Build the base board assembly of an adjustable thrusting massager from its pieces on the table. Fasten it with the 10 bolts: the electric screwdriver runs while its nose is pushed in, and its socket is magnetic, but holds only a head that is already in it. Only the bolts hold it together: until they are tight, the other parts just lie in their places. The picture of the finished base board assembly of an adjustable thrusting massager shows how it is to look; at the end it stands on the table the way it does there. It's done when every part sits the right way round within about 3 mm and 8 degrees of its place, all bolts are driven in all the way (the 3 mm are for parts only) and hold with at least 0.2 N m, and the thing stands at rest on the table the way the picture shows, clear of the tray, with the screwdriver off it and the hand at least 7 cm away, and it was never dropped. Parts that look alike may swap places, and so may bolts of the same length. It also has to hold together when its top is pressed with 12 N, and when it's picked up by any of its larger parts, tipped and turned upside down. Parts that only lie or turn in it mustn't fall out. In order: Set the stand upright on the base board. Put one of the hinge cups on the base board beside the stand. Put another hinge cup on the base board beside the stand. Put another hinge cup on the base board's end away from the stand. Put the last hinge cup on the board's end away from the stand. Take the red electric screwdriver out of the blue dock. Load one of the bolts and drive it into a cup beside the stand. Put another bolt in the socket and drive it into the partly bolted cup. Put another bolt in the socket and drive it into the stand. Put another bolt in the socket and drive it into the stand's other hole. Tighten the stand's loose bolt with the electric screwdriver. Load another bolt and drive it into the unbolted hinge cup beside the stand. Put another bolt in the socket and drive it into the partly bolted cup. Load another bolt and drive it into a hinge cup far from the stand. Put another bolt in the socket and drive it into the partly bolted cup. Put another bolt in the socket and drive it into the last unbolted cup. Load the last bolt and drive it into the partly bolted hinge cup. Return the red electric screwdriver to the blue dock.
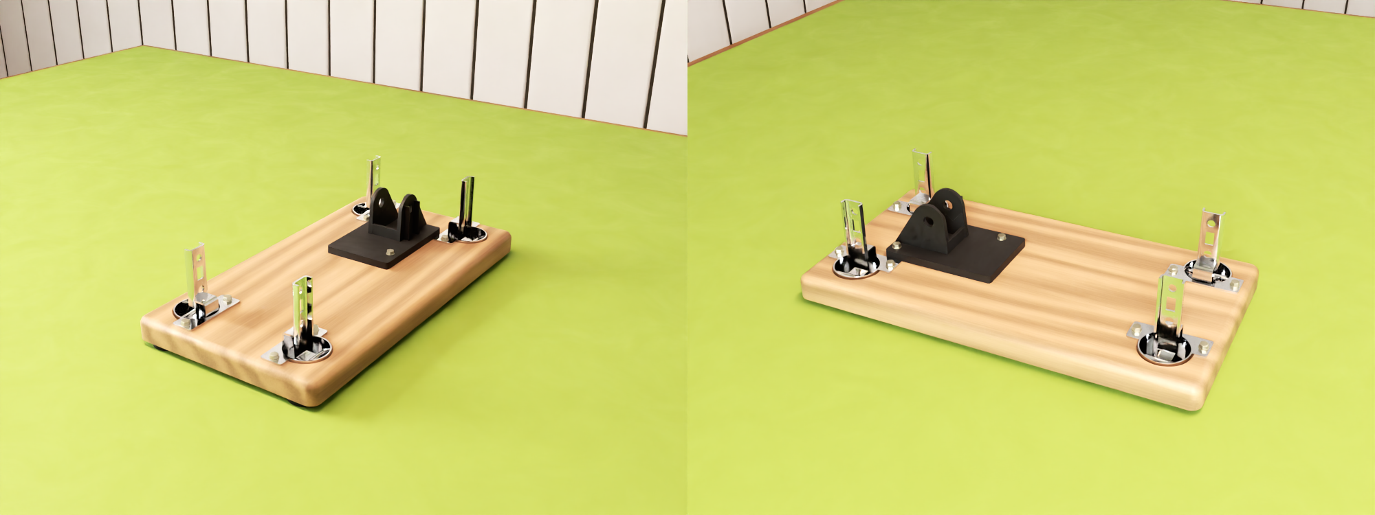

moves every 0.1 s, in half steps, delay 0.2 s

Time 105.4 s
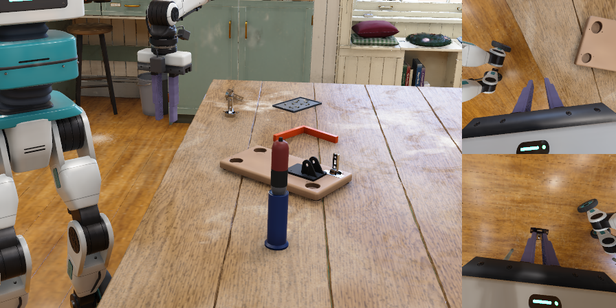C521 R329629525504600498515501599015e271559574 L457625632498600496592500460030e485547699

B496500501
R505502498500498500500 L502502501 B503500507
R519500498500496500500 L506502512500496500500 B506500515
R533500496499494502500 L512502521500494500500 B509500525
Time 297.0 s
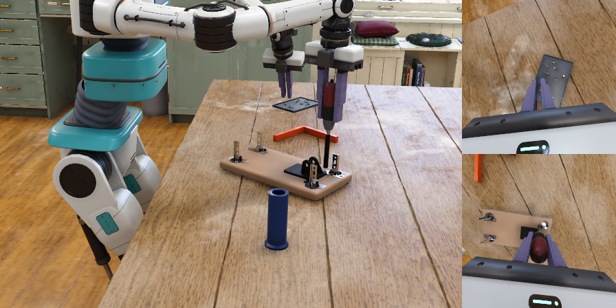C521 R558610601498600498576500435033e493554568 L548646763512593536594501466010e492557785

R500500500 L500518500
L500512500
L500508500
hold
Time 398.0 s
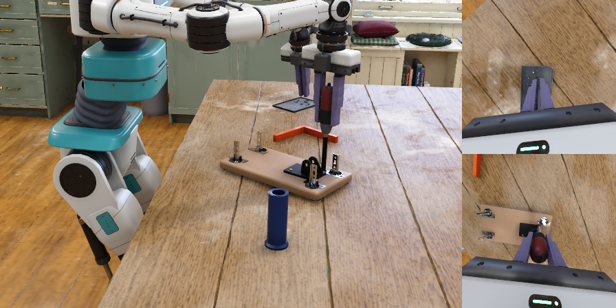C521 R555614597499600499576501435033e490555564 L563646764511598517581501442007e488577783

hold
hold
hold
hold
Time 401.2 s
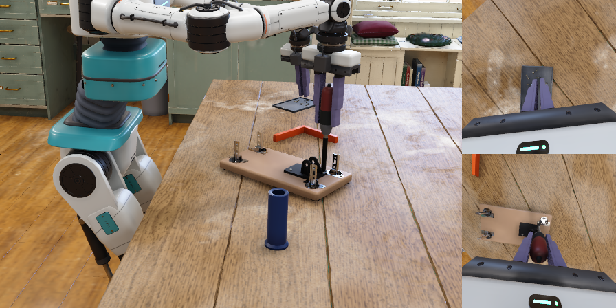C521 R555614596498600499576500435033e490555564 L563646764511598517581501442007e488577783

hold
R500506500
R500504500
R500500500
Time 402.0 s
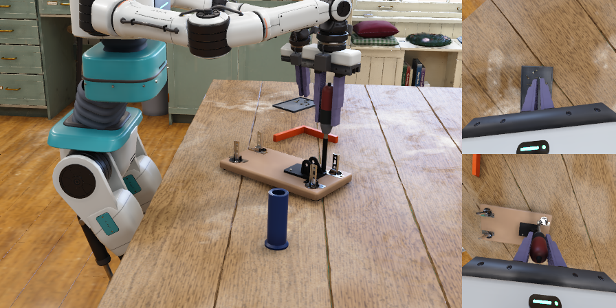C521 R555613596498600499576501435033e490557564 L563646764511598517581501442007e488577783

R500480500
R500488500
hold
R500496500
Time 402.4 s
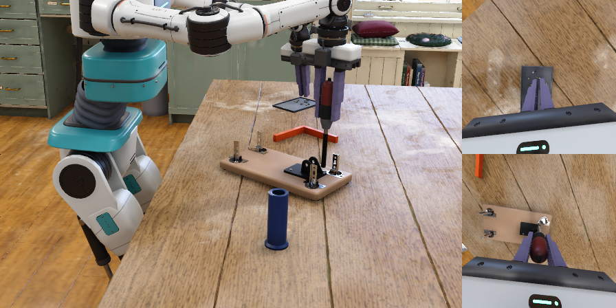C521 R555610596498600499576501435033e490556564 L563646764511598517581501442007e488577783

hold
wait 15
R500500500
R500504500
R500506500
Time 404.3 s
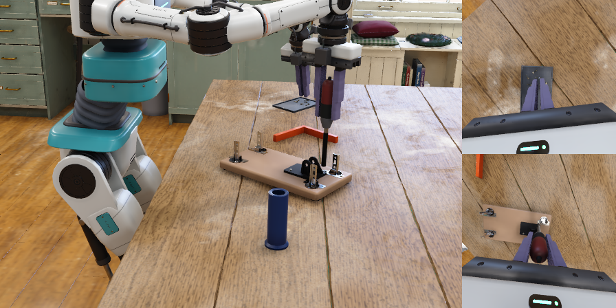C521 R555610596498600499576501435033e490556564 L563646764511598517581501442007e488577783

R502504499
R502502501
R501502504
R497502503
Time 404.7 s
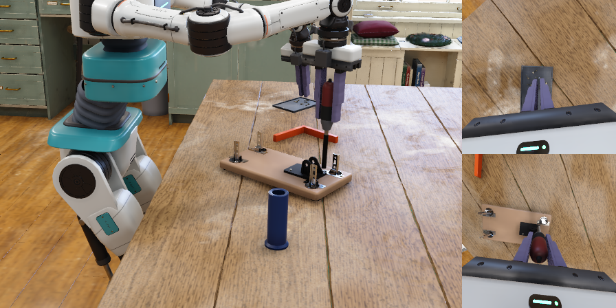C521 R556611596498600499576501435033e490556564 L563646764511598517581501442007e488577783

hold
R498500499
R497500497
R499500496
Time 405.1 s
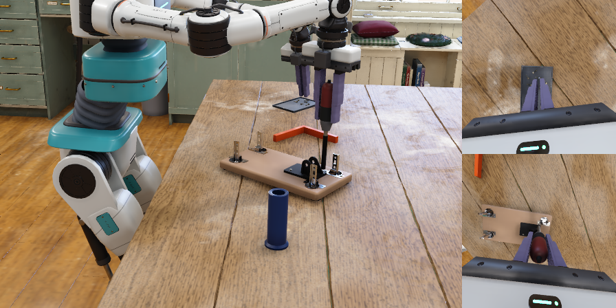C521 R555612597498600499576501435033e490557564 L563646764511598517581501442007e488577783

hold
R502500499
R502500501
R502500501
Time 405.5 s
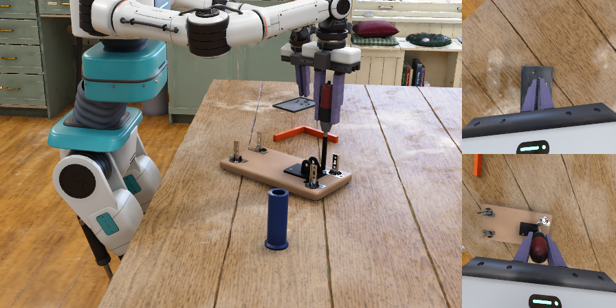C521 R555612596498600499576501435033e490557564 L563646764511598517581501442007e488577783

R501500502
hold
R499500502
R498500501
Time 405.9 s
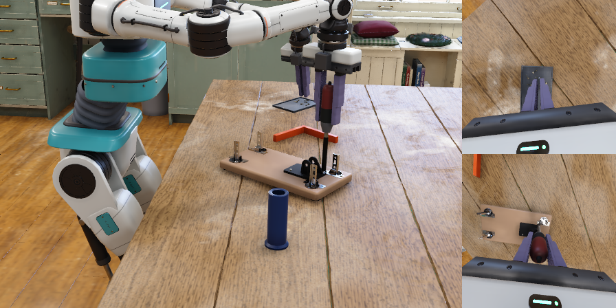C521 R556613597498600499576501435033e490557564 L563646764511598517581501442007e488577783

R498500499
hold
R501500498
R502500499
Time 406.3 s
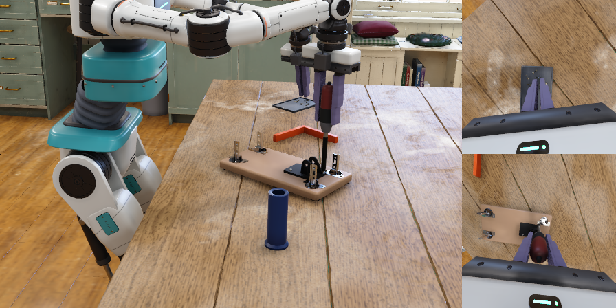C521 R555613597499600499576501435033e490557564 L563646764511598517581501442007e488577783

R501500502
R499498502
R497496503
R496498501
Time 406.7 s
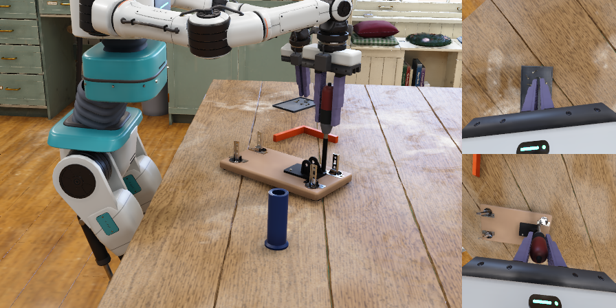C521 R556613596498600499576501435033e490557564 L563646764511598517581501442007e488577783

R496498499
R497500497
R499502498
R501502498
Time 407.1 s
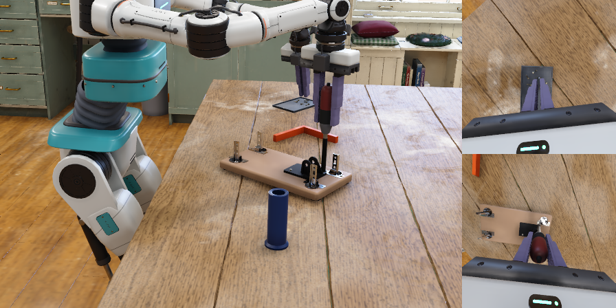C521 R555613596499600499576500435033e489557563 L563646764511598517581501442007e488577783

R502502499
hold
R501502502
R499500502
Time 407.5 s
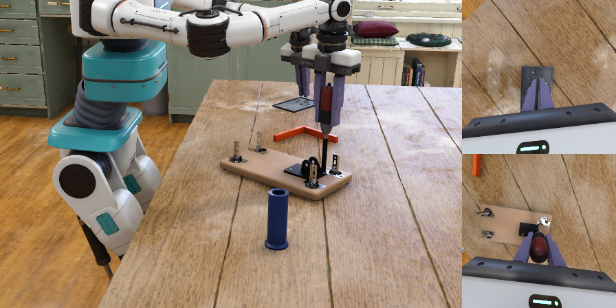C521 R555613596498600500576501435033e490557564 L563646764511598517581501442007e488577783

hold
R498500501
R498498501
R498498499
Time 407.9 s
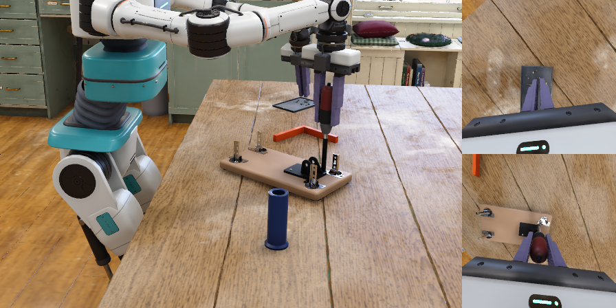C521 R555613596499600499576500435033e490557564 L563646764511598517581501442007e488577783

hold
R500500500
hold
hold
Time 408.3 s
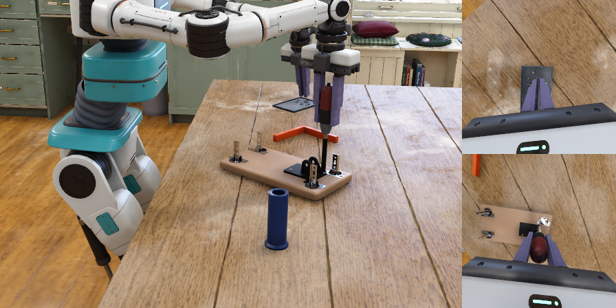C521 R555613596499600499576500435033e489557563 L563646764511598517581501442007e488577783

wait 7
R500504500
R500506500
R500510500
hold
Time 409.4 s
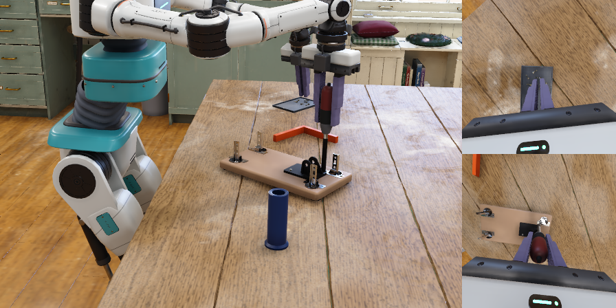C521 R555613596499600499576500435033e490557564 L563646764511598517581501442007e488577783

R500508500
R498510501
hold
R500510500
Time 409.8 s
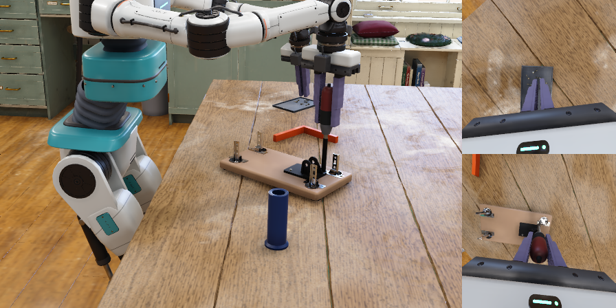C521 R555614596499600499576501435033e490558564 L563646764511598517581501442007e488577783

R500510500
R500512500
hold
hold
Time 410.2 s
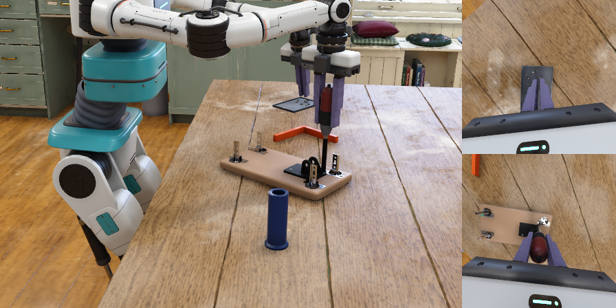C521 R555614596499600499576500435033e490558564 L563646764511598517581501442007e488577783

hold
R500512500
hold
hold
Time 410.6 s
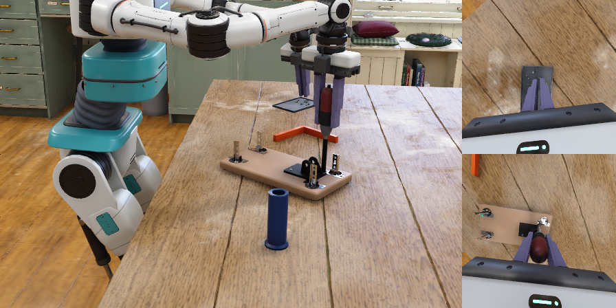C521 R555615596499600499576500435033e490558564 L563646764511598517581501442007e488577783

hold
R498512501
hold
R500512500
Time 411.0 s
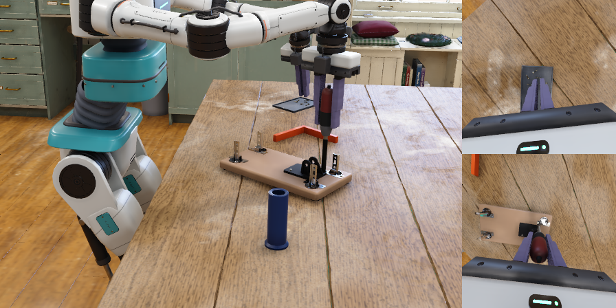C521 R555615596499600499576501435033e490558564 L563646764511598517581501442007e488577783

R500512500
R500512500500504500500
hold
hold
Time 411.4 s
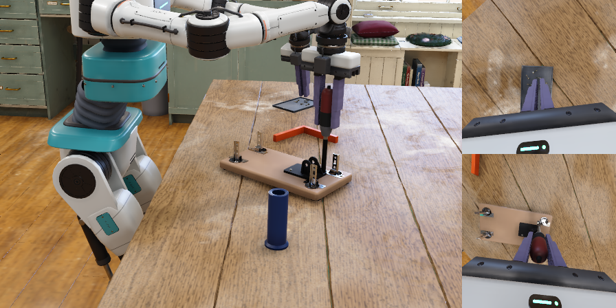C521 R555615596499600499577500436033e490558564 L563646764511598517581501442007e488577783

R500512500
hold
R500514500
hold
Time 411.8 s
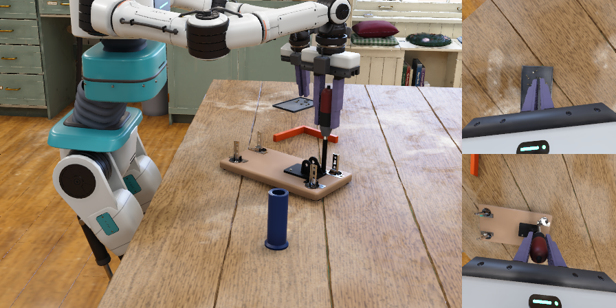C521 R555615596499600499576500435033e490558564 L563646764511598517581501442007e488577783

R500512500
hold
hold
hold
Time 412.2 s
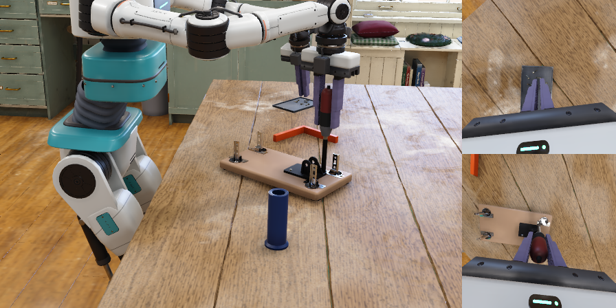C521 R555615596499600499576500435033e490558564 L563646764511598517581501442007e488577783

R500514500
hold
R500512500
hold
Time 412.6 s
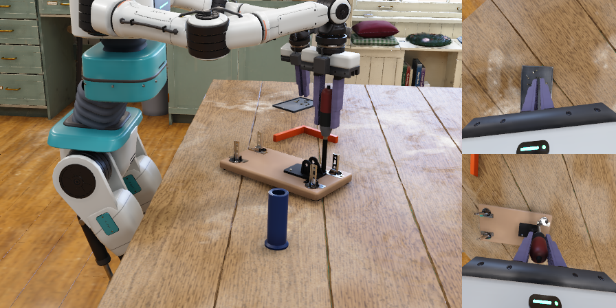C521 R555615596499600499576500435033e490558564 L563646764511598517581501442007e488577783

hold
hold
R500514500
hold
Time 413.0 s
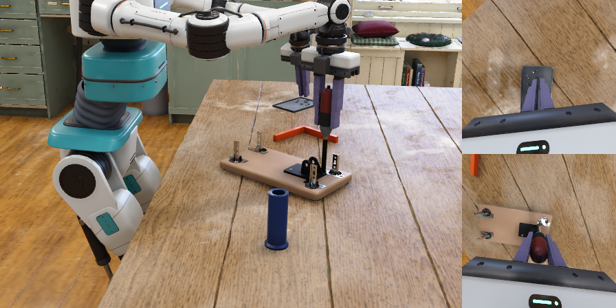C521 R555615596499600499576500435033e490558564 L563646764511598517581501442007e488577783

R500512500
hold
hold
hold
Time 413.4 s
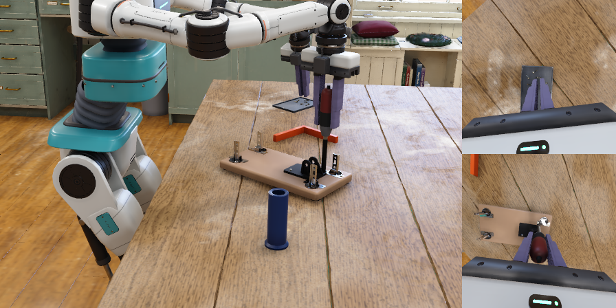C521 R555615596499600499576500435033e490558564 L563646764511598517581501442007e488577783

hold
hold
hold
hold
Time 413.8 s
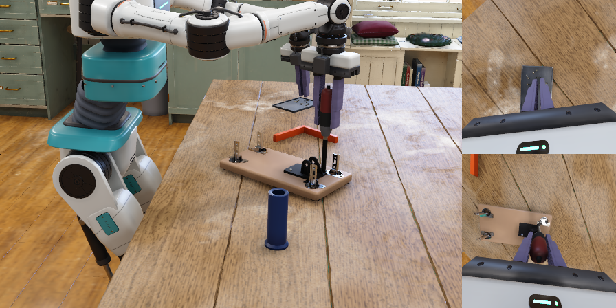C521 R555615596499600499576500435033e490558564 L563646764511598517581501442007e488577783

hold
hold
hold
hold
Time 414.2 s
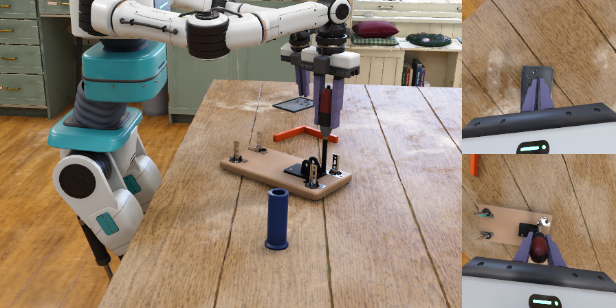C521 R555615596499600499576500435033e490558564 L563646764511598517581501442007e488577783

hold
hold
hold
hold
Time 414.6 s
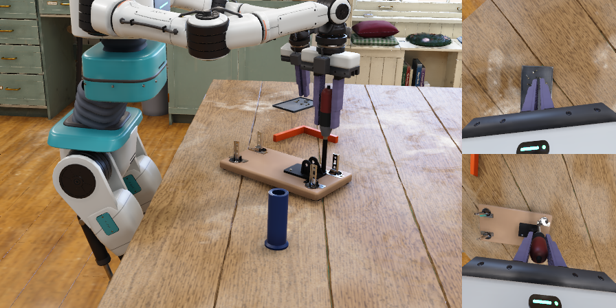C521 R555615596499600499576500435033e490558564 L563646764511598517581501442007e488577783

hold
hold
hold
hold
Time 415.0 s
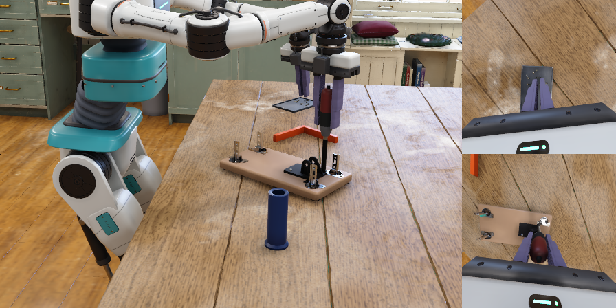C521 R555615596499600499576500435033e490558564 L563646764511598517581501442007e488577783

hold
hold
hold
hold
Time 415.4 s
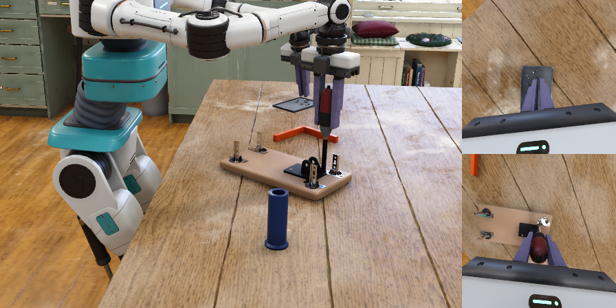C521 R555615596499600499576500435033e490558564 L563646764511598517581501442007e488577783

hold
hold
hold
hold
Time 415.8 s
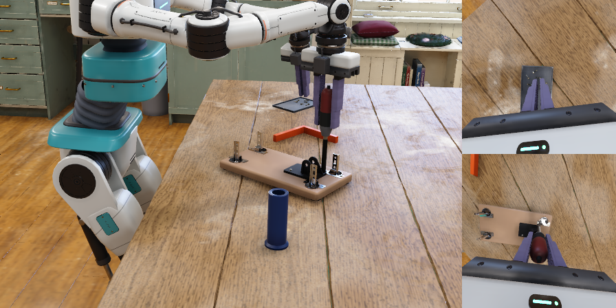C521 R555615596499600499576500435033e490558564 L563646764511598517581501442007e488577783

hold
hold
hold
hold
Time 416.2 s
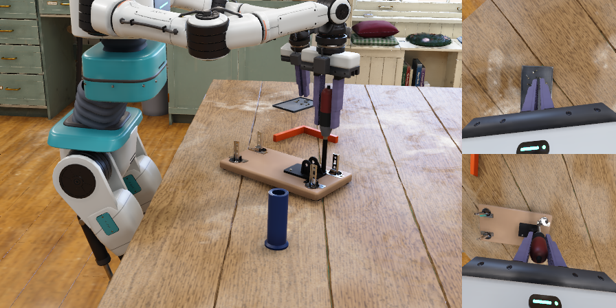C521 R555615596499600499576500435033e490558564 L563646764511598517581501442007e488577783

hold
hold
hold
hold
